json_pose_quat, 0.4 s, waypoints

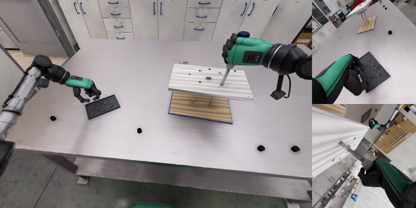R 625 -184 273, 99 8 -10, -10 98 -16, 0, tips 35 64 102, 20 38 67, 6 36 67, -9 33 63, -22 31 60. L 541 357 37, -15 -10 -98, -45 89 -3, 3, tips 18 -34 106, 18 -61 108, 6 -43 74, -10 -40 66, -21 -39 60. Base. Head 6 39. Camera 158 10 490, 65 8 -75, 11 -99 -2
{"right": {"position": [0.625, -0.184, 0.273], "rotation": [0.672, -0.089, 0.735, -0.026], "gripper": 0.000, "thumb": [0.035, 0.064, 0.102], "index": [0.020, 0.038, 0.067], "middle": [0.006, 0.036, 0.067], "ring": [-0.009, 0.033, 0.063], "little": [-0.022, 0.031, 0.060]}, "left": {"position": [0.541, 0.357, 0.037], "rotation": [0.083, 0.231, -0.969, 0.034], "gripper": 0.003, "thumb": [0.018, -0.034, 0.106], "index": [0.018, -0.061, 0.108], "middle": [0.006, -0.043, 0.074], "ring": [-0.010, -0.040, 0.066], "little": [-0.021, -0.039, 0.060]}, "base": [0.000, 0.000, 0.000], "head": [0.109, 0.678]}

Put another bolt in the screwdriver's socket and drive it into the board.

{"right": {"position": [0.626, -0.184, 0.267], "rotation": [0.677, -0.089, 0.730, -0.028], "thumb": [0.034, 0.065, 0.102], "index": [0.021, 0.045, 0.058], "middle": [0.005, 0.045, 0.060], "ring": [-0.010, 0.043, 0.054], "little": [-0.023, 0.042, 0.048]}, "left": {"position": [0.543, 0.357, 0.031], "rotation": [0.088, 0.146, -0.985, 0.023], "middle": [0.006, -0.043, 0.075], "little": [-0.021, -0.039, 0.059]}, "head": [0.111, 0.678]}
